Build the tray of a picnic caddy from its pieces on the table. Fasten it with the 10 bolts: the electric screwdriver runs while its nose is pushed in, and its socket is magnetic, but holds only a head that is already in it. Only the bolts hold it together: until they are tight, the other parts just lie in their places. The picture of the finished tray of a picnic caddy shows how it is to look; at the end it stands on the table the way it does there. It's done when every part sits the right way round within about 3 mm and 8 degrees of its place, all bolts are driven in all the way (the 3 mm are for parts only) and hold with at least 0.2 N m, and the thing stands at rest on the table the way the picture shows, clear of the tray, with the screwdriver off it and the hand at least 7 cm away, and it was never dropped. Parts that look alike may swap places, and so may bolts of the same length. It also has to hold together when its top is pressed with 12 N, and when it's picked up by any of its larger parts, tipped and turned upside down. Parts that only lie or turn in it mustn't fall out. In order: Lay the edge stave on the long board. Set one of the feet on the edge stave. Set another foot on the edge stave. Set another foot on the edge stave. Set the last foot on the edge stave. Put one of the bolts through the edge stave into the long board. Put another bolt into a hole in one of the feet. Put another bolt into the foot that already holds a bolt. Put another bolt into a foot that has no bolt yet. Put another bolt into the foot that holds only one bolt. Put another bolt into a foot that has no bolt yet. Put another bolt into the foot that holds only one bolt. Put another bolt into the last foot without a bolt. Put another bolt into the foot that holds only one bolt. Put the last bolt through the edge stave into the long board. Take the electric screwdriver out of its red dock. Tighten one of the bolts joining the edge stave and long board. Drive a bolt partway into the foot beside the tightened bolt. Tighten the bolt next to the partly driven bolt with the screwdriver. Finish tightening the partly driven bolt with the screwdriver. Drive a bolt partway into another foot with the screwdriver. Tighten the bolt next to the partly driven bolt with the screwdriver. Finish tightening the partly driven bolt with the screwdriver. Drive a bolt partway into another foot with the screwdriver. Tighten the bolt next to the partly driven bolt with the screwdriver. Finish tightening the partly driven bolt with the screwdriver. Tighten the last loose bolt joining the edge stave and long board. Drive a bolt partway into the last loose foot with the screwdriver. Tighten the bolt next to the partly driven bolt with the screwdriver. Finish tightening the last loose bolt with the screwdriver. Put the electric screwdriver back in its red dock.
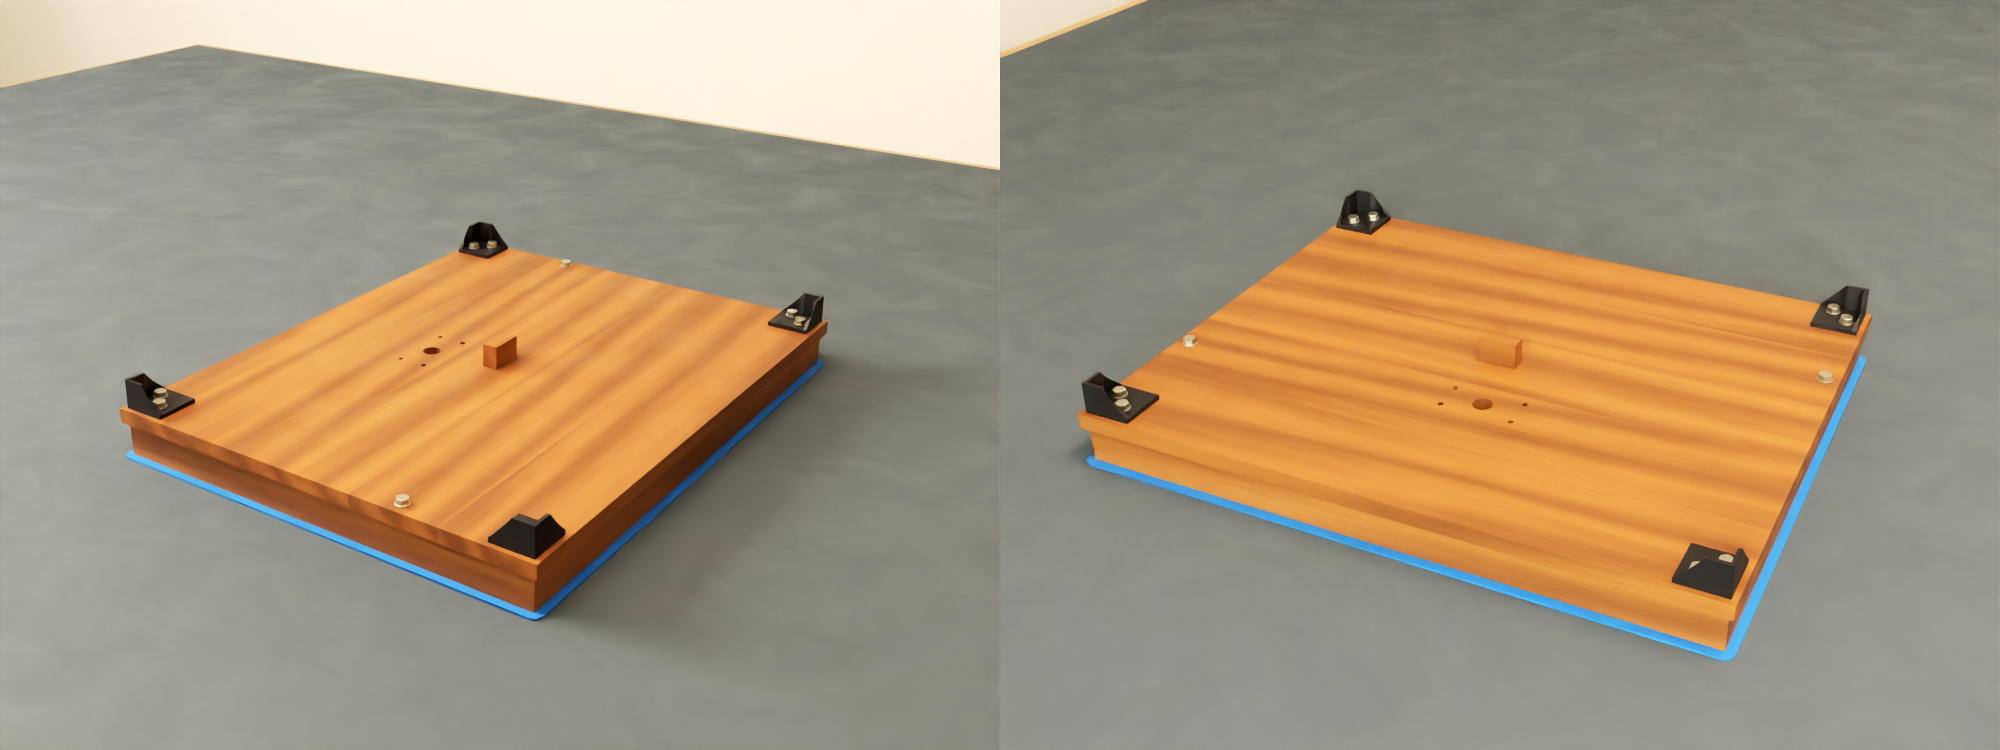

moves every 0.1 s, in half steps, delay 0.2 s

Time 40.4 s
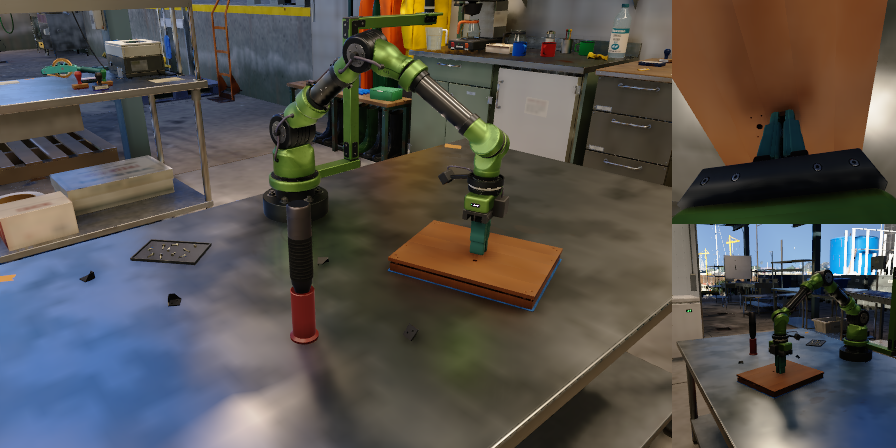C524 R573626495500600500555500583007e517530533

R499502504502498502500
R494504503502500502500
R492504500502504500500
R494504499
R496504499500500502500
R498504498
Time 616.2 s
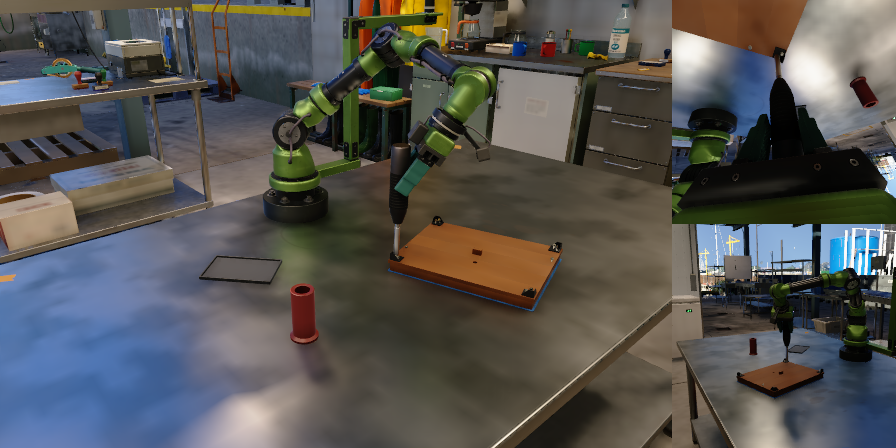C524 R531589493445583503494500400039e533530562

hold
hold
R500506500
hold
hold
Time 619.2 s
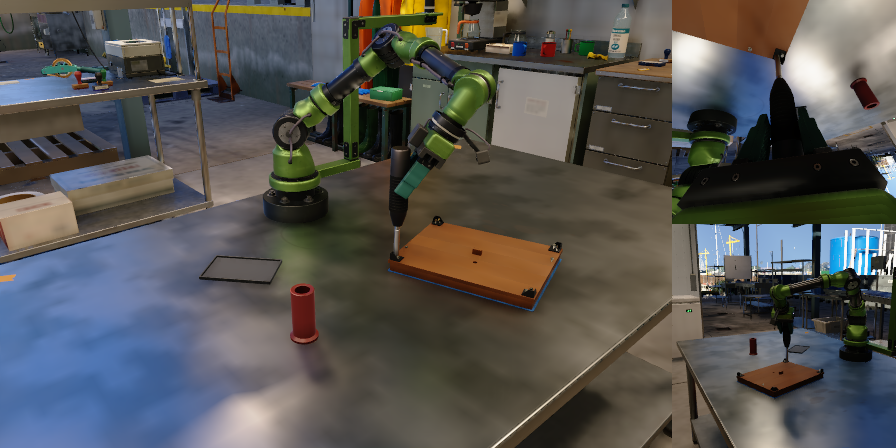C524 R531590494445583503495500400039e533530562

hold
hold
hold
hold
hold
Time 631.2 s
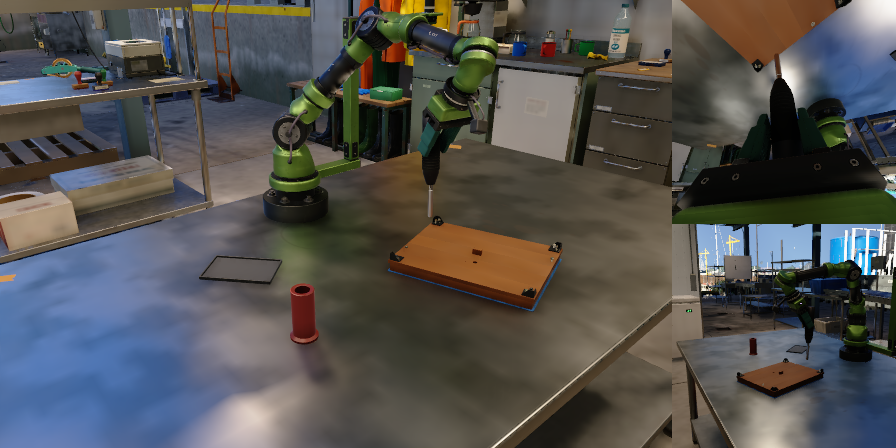C524 R552579523477586545411501454039e524521563

R509520504503512504500
R502510502
hold
hold
hold
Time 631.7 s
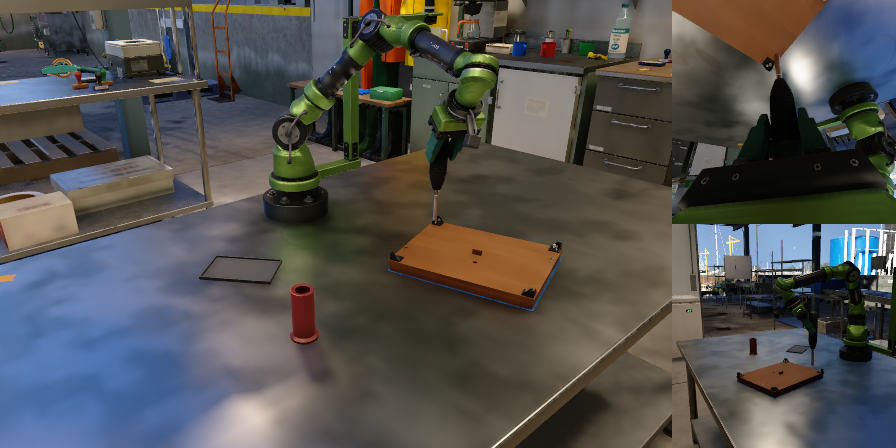C524 R556584527484584552404499472039e526523562

hold
R500498500502500500500
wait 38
R498498509501500494500
R493500528499500484500e488482541
R489504539498500478500
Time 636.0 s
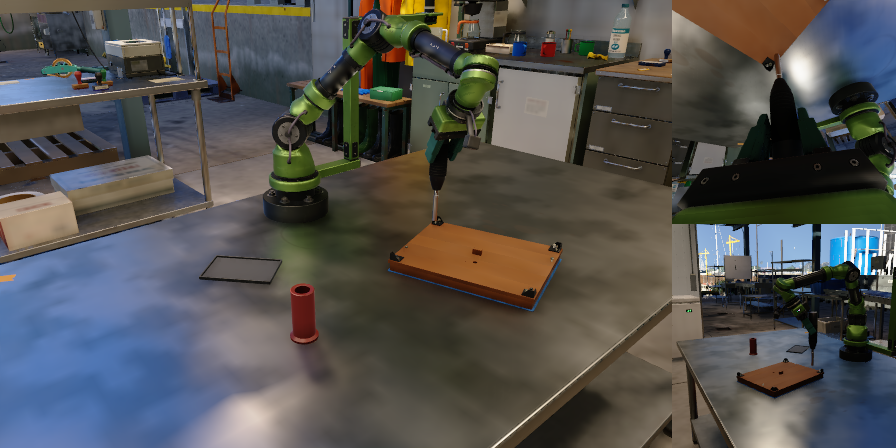C524 R556584527484584553404499472039e526523562

R487506535500500478500
R489506525500500482500e468474523
R493504514500500488500
R495502507e480486500
R496502503500500498500
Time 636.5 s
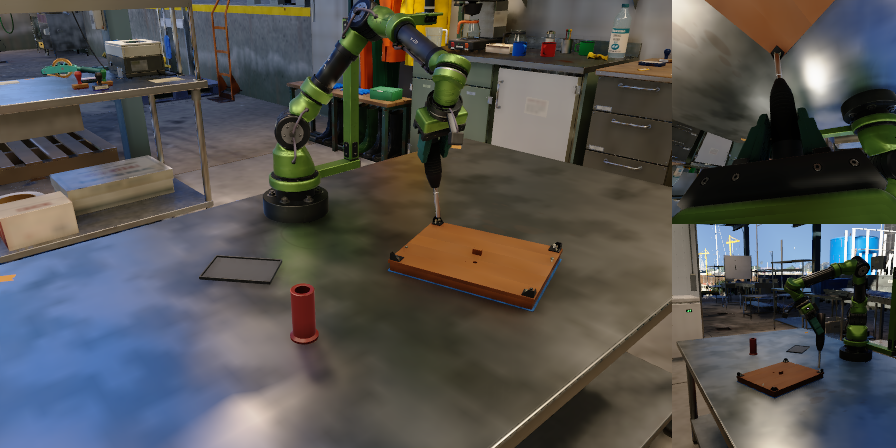C524 R553586535500586552405517472039e520516572

Re489494494
R502500502
Re493496493
hold
R500498498
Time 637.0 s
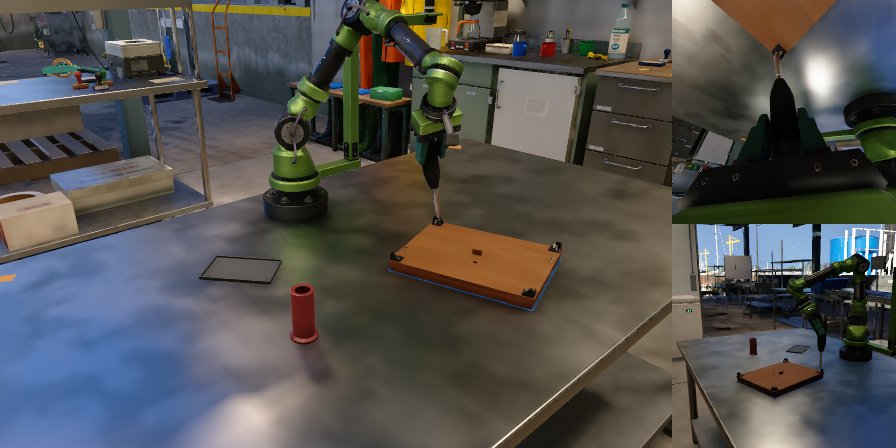C524 R553587536502586551406519472039e517514572

hold
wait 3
R500500500
hold
R502502500
R502502500
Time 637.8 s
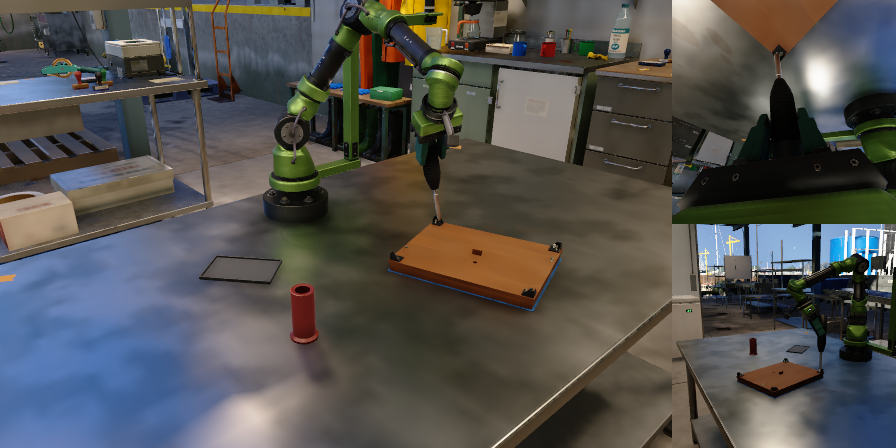C524 R553588536502586551406519472039e516514571

R500502500
R500502500
R500502500
R500502500500500498500
R498502500
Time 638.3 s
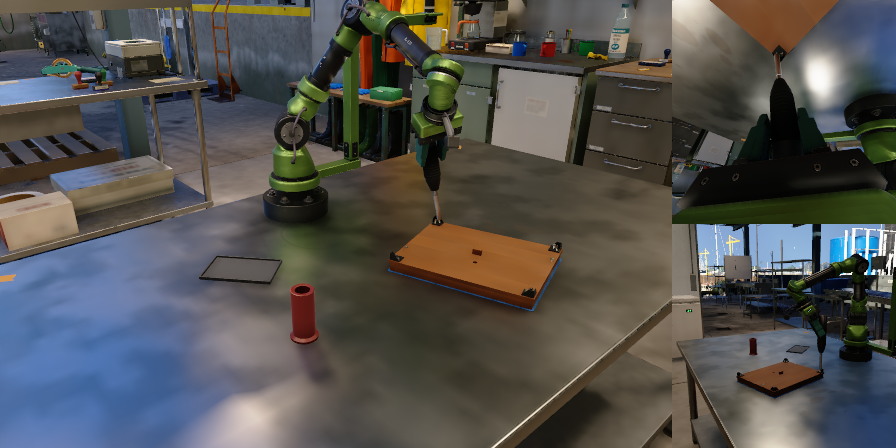C524 R553588536502586551406519472039e517514571

R498502500
R498502500500500500500
hold
R500504500
R502506500
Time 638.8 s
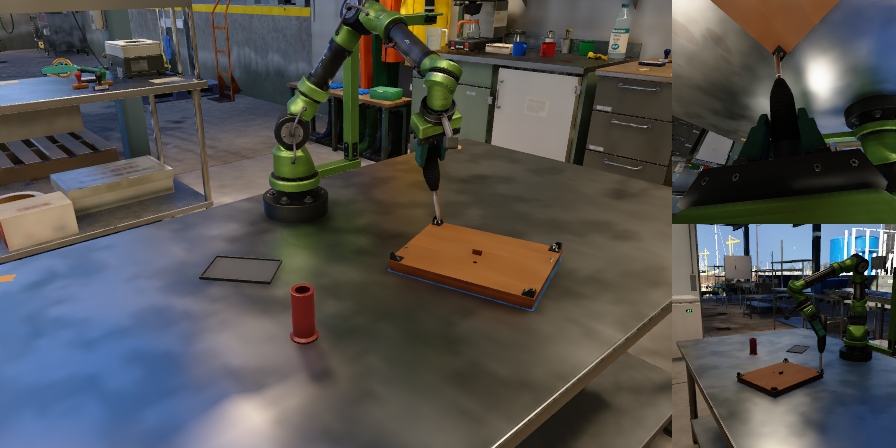C524 R553588536503586551406520472039e516514571

R504506499
hold
R502504502
hold
R500498500
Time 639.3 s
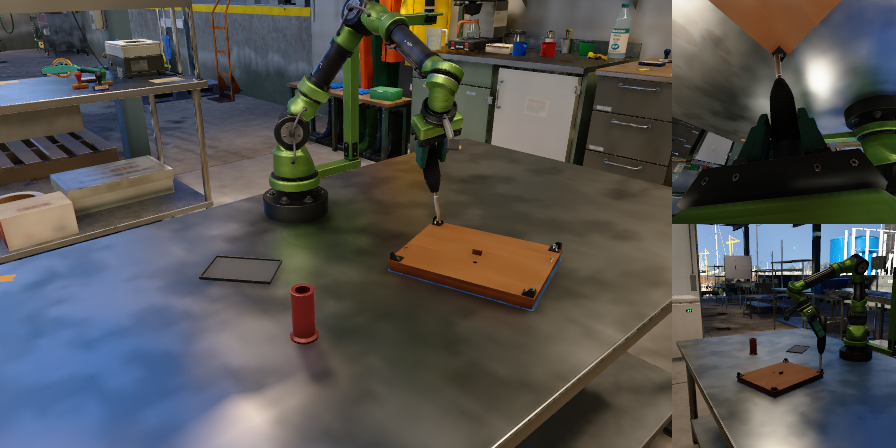C524 R553589536502586551406520472039e517515571

R500496502
R502498502
R502498500
hold
hold
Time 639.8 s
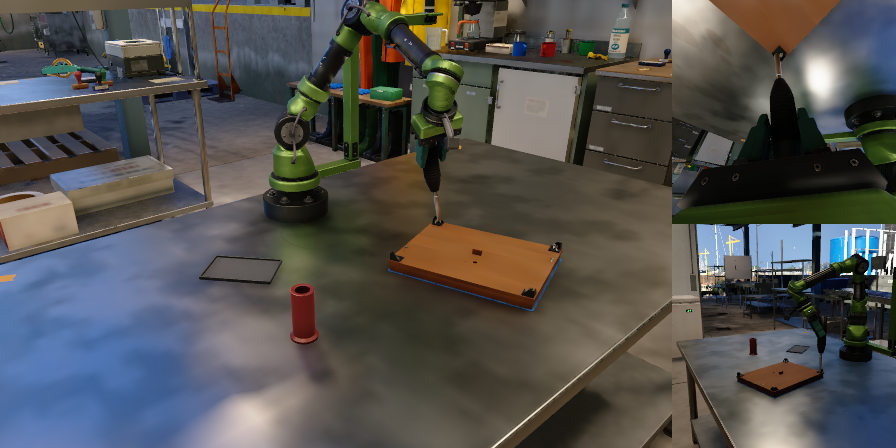C524 R553589536502586551406519471039e517514571

hold
hold
R508496498501500506500
R518494498502500512500
R522494498503500516500
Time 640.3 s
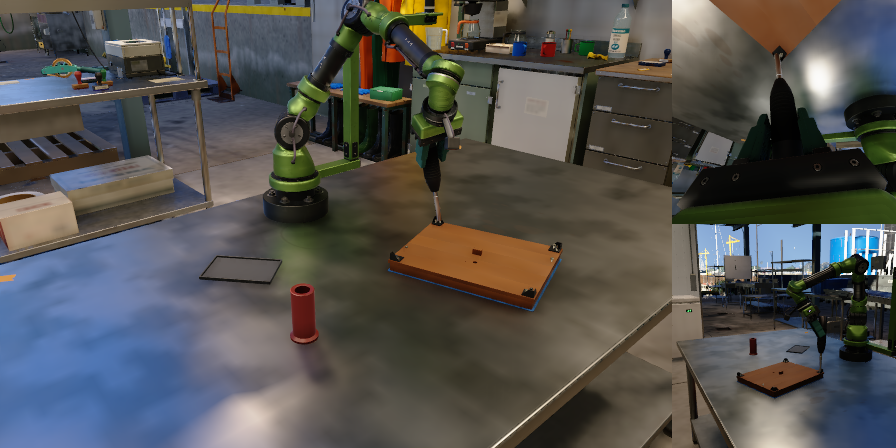C524 R553589536502586551406519472039e517514571

R522496498502500518500
R522498498502500518500
R522498498503500516500
R514504497502500510500
R504512499
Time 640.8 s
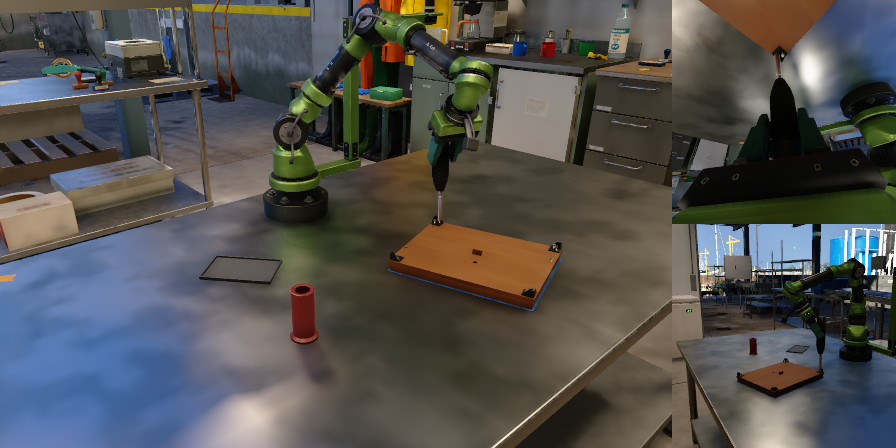C524 R559588535487584553404503471039e523519567

R500512500
hold
R500506502498500500500
hold
hold
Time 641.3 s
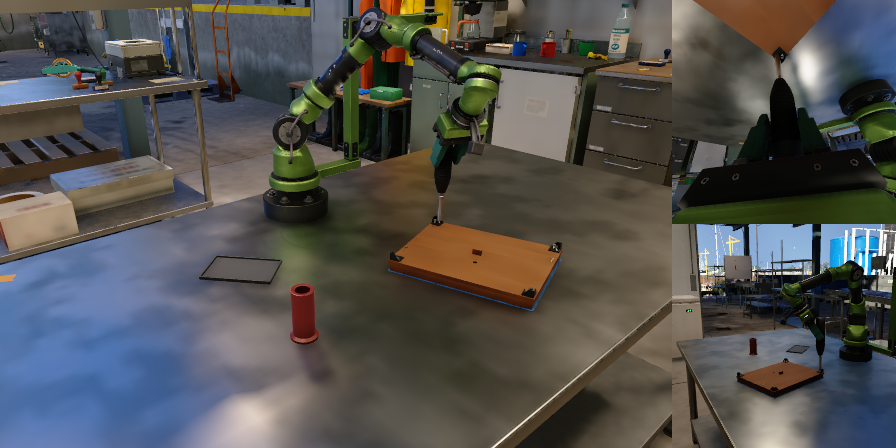C524 R561589535485583553404501471039e526522565

hold
hold
hold
hold
hold
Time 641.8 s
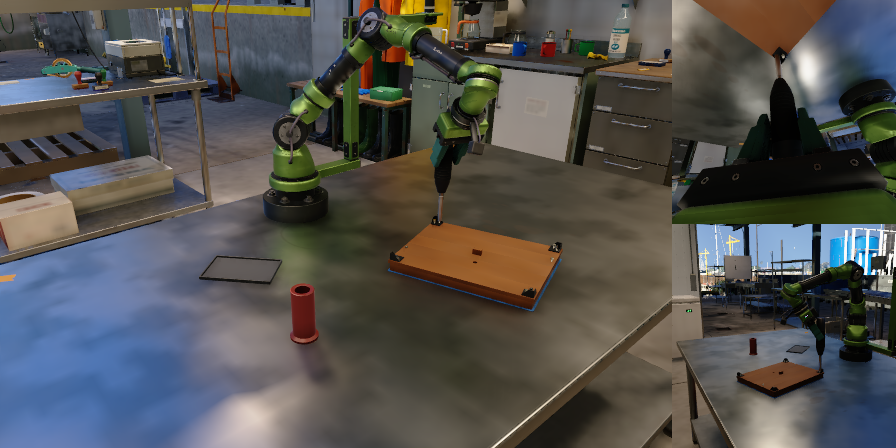C524 R561589535485583553404501471039e526522565

hold
hold
hold
R500504500
R500500500
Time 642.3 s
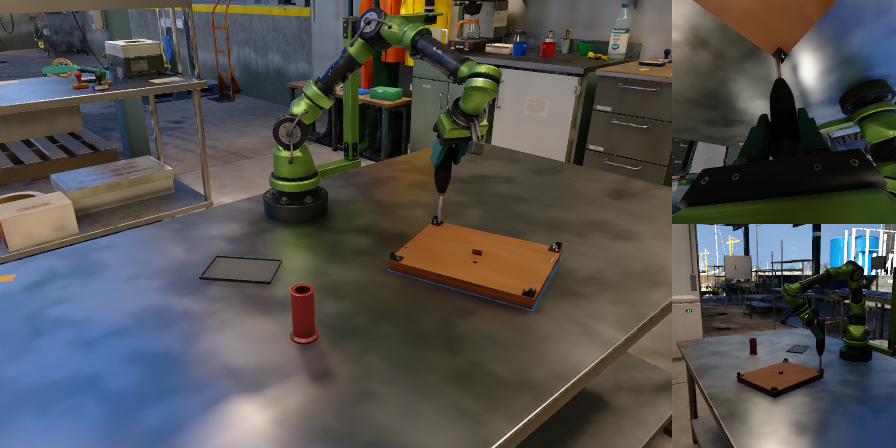C524 R561589535485583553404501471039e526522565

R500498500
R500498500
hold
hold
hold
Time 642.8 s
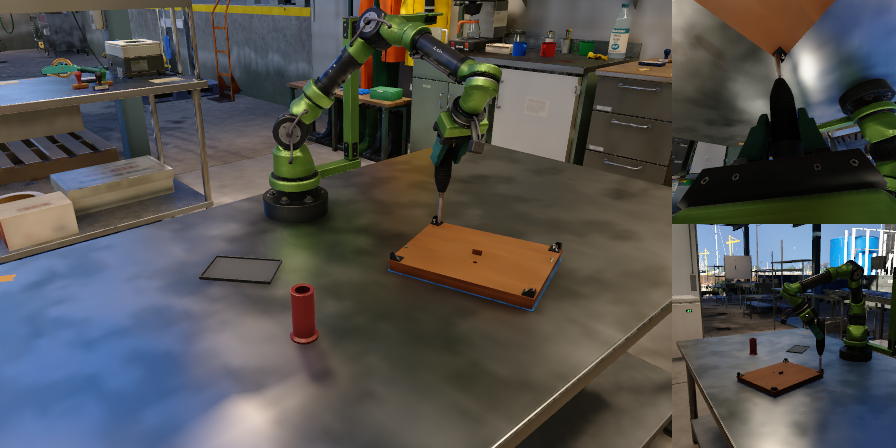C524 R561589535485583553404501471039e525522565

hold
hold
hold
hold
hold
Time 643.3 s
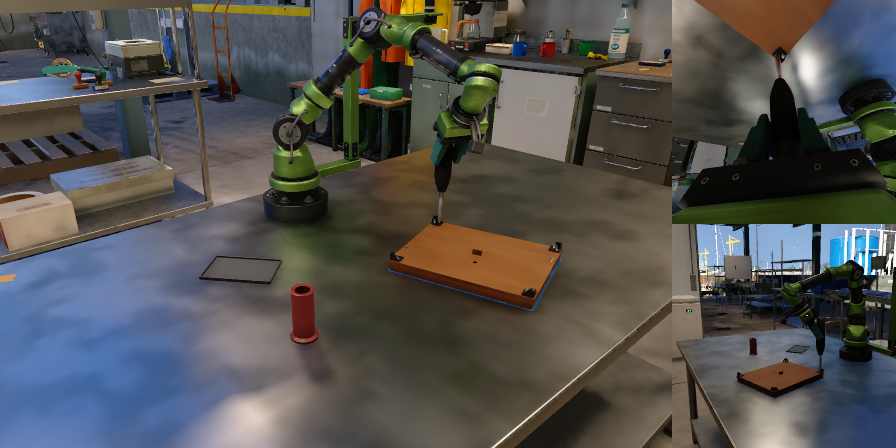C524 R561589535485583553404501471039e525521565

hold
hold
hold
hold
hold
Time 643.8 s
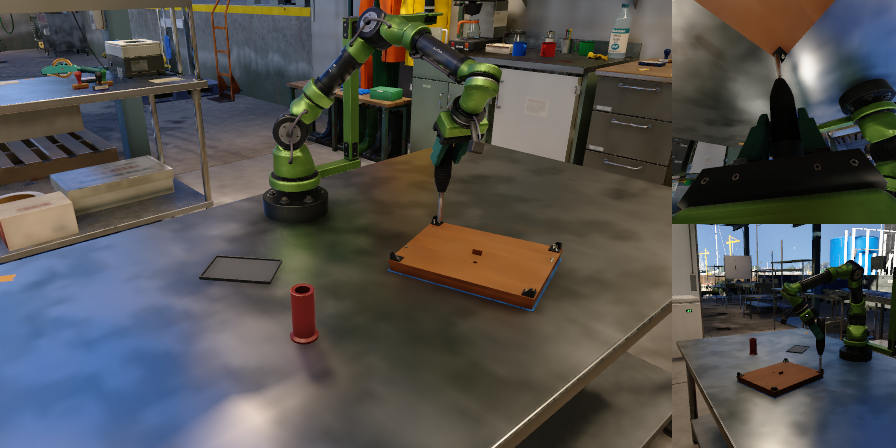C524 R561589535485583553404501471039e525521565

hold
hold
hold
hold
hold
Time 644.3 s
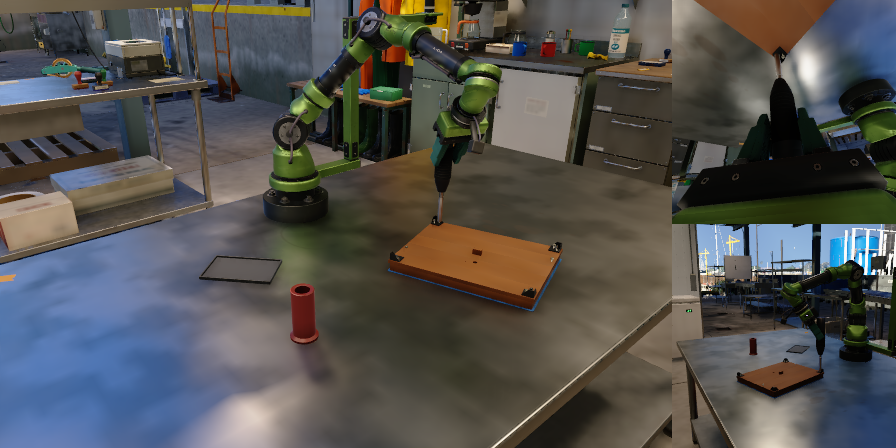C524 R561589535485583553404501471039e525521565

hold
hold
hold
hold
hold
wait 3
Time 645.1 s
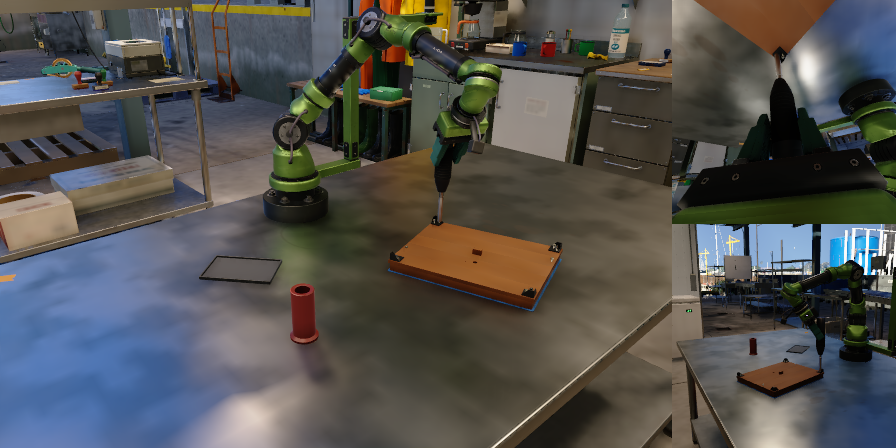C524 R561589535485583553404501471039e525521565

hold
hold
hold
hold
hold
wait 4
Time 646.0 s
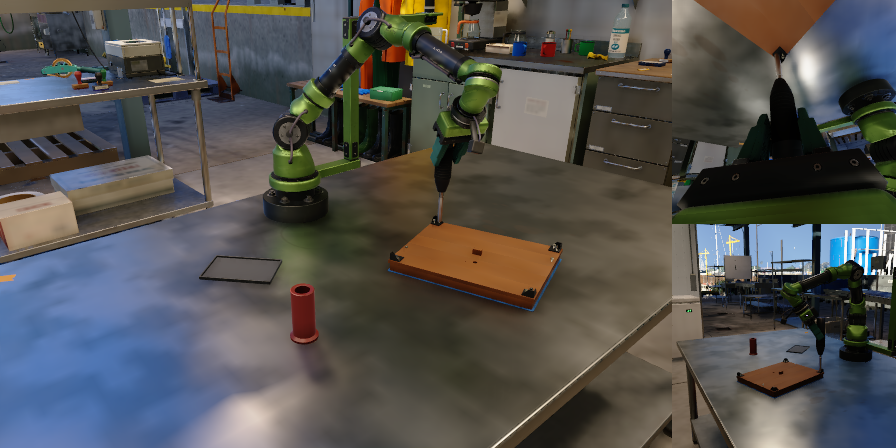C524 R561589535485583553404501471039e525521565

hold
hold
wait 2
R500498500
R500494500
R500486500
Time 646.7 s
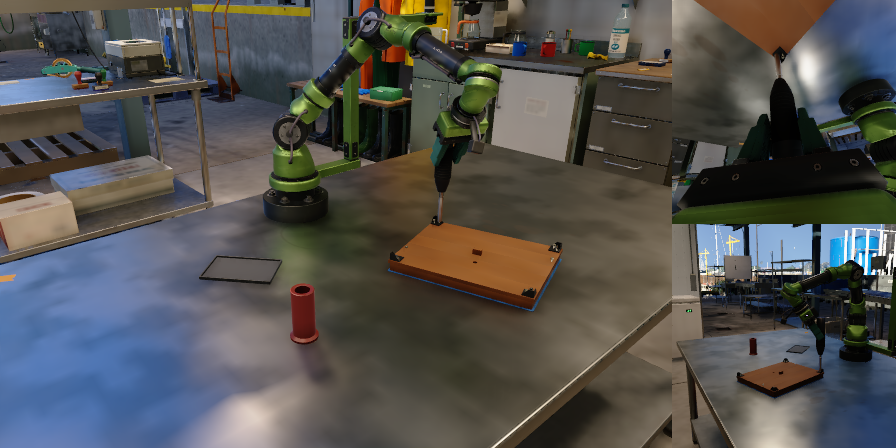C524 R561589535485583553404501471039e525521565

R500476500
R496476493
R487484476
R481492467
R484496469
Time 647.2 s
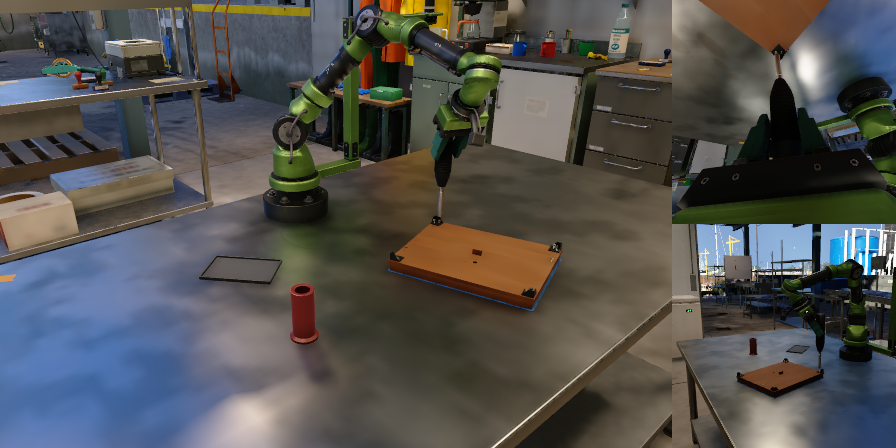C524 R559585533485584553404501471039e523520564

R487496476
R491496485
R496498493
R497498494
hold
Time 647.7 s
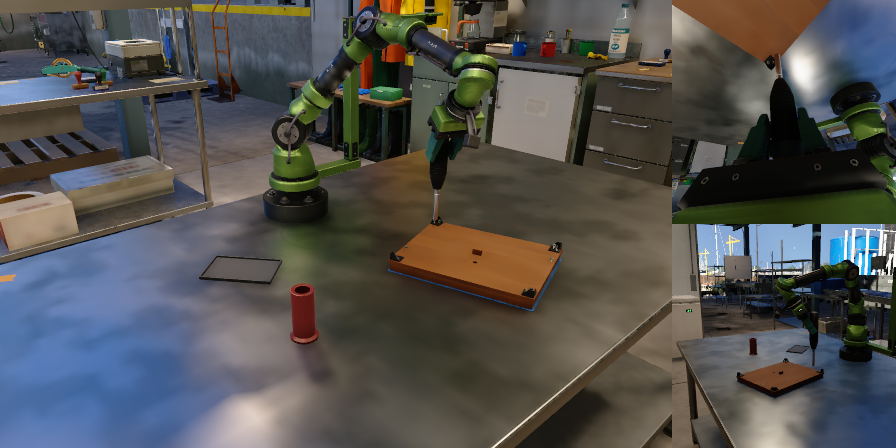C524 R556584527485584553404501471039e523521561

hold
R500498498
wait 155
R505498513
R512498528
R516500538
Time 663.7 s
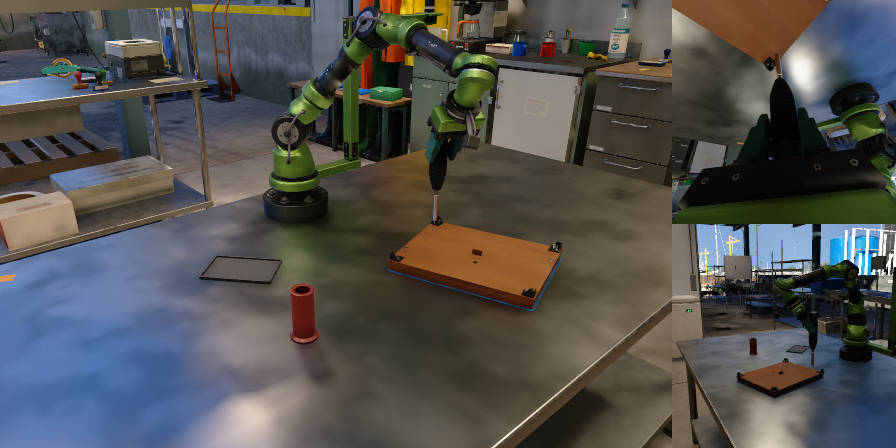C524 R556584527485584553404501471039e523521560

R514500540
R516498542
R518498541
R512502528e504500520
R502506510
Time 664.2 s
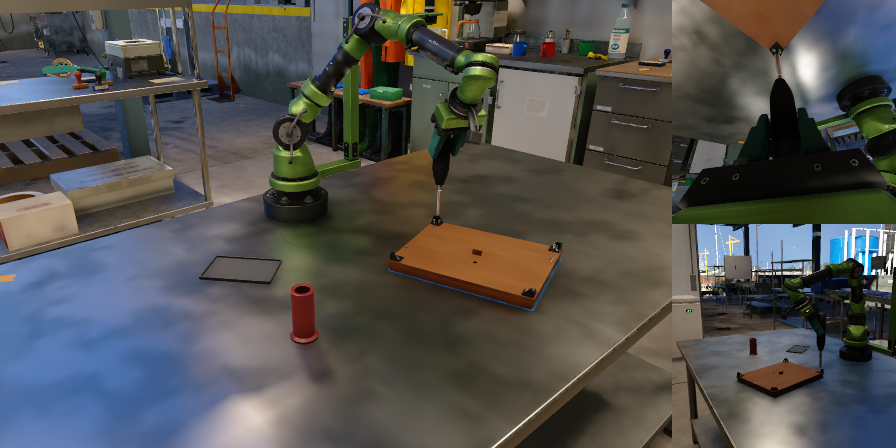C524 R560584537485584553404501472038e522519566

R498510500
R497514496
R497514496
R497510496
R498506498
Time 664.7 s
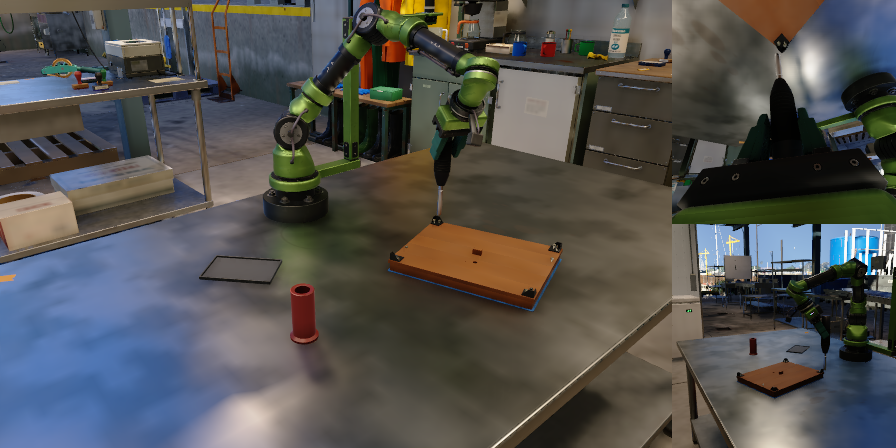C524 R561588540485584553404501471039e524520569

R500500498
R500498498
hold
R498498498
hold
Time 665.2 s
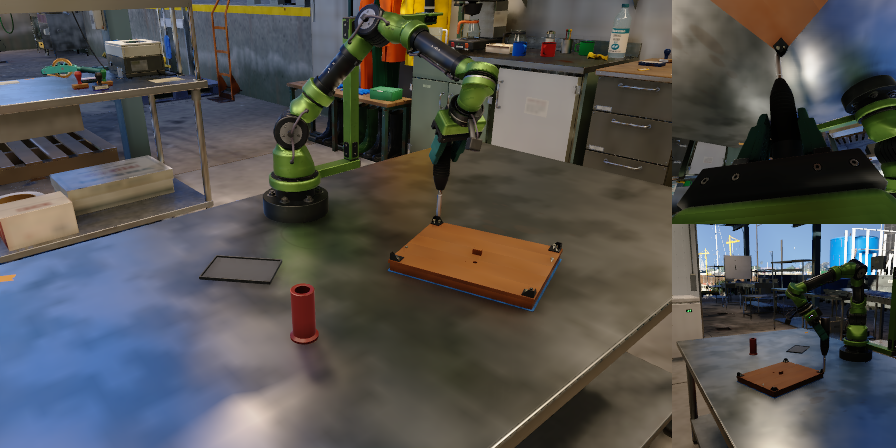C524 R561589540485584553404501471039e524520569

hold
R500498498
hold
R498498498
hold
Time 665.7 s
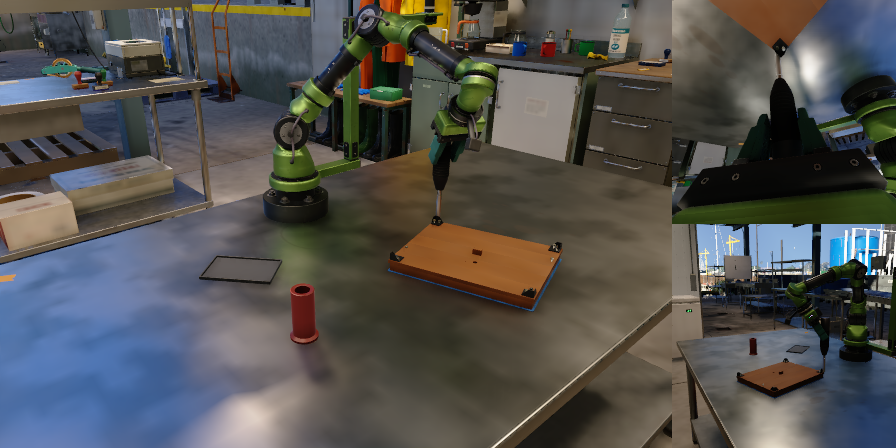C524 R560589539485584553404501472039e524520569

hold
hold
hold
hold
hold
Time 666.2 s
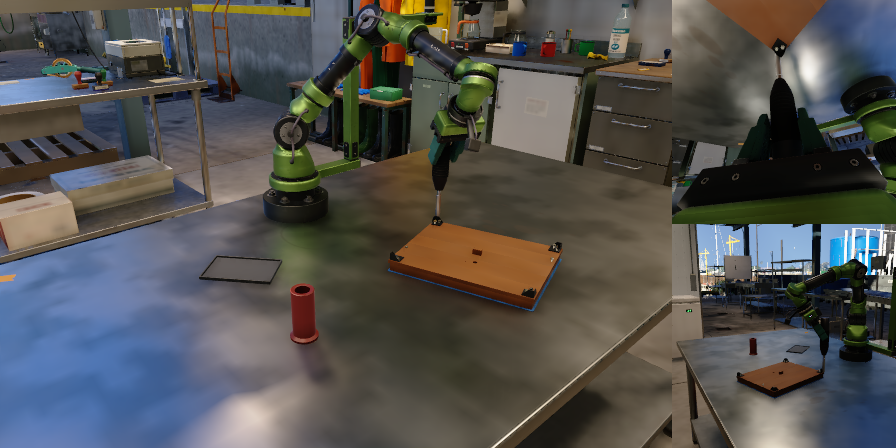C524 R560589539485584553404501471039e524520569

hold
hold
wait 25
R502498502
R505498503
R507498505
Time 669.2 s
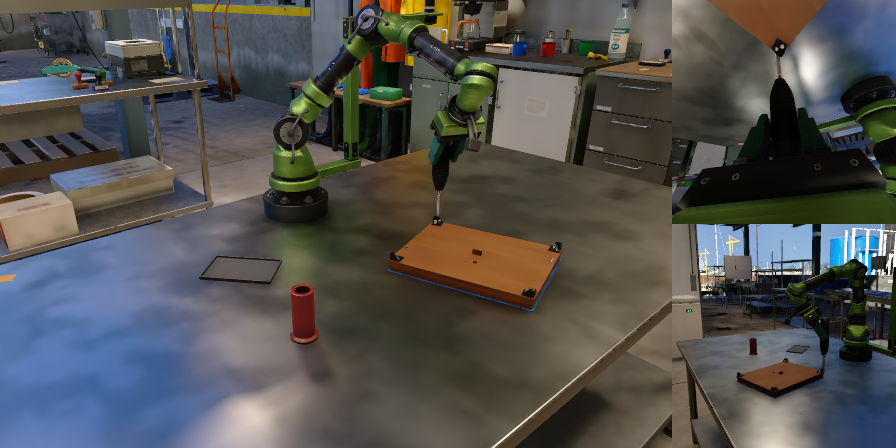C524 R560589539485584553404501471039e524520569

R505492505
R502482502
R500476500
R498478500
R496484493
